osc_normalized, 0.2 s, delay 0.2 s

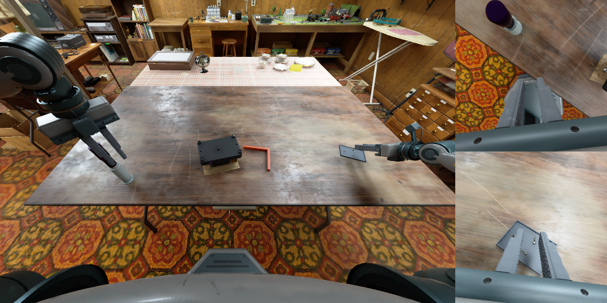R 613 -643 823, 71 7 -70, 9 -100 -1, 29. L 407 330 1009, 0 0 -100, 70 -71 0, 22. Base. Head 0 50. Camera 131 -1 1366, 64 0 -77, 0 -100 0

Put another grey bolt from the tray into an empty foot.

[0.001, -0.003, -0.015, -0.004, 0.006, 0.009, 0.53, 0.000, 0.000, 0.000, 0.000, 0.000, 0.000, 0.65, 0.000, 0.000, 0.000, 0.000, 0.000]
